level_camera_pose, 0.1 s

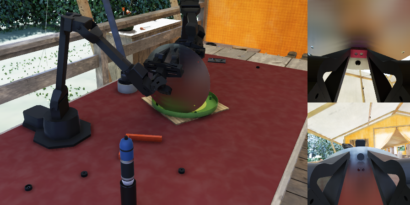R 74 306 1098, 43 -44 79, 88 -1 -48, 35. L 98 335 1134, -49 -3 -87, 87 2 -49, 30. Camera 589, 0 43 90, 100 0 0
R519576525543456579588499452035 L524584533451497413587502451030

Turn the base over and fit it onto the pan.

R520577526543456579588499452035 L524584533451497413587502451025
